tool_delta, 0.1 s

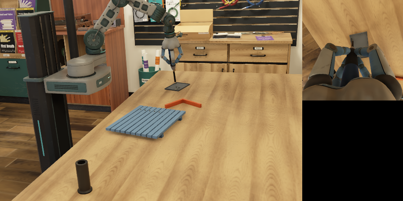R 105 485 2123, 9 98 20, 2 20 -98, 24, tips 0 -22 155, 20 0 155, 0 21 155, -21 0 155. Base. Camera 1400, -2 32 95, 100 5 0

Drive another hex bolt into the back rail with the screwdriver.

R485534498525511489485t499521489i475498486m493468479r533499478 B500500500
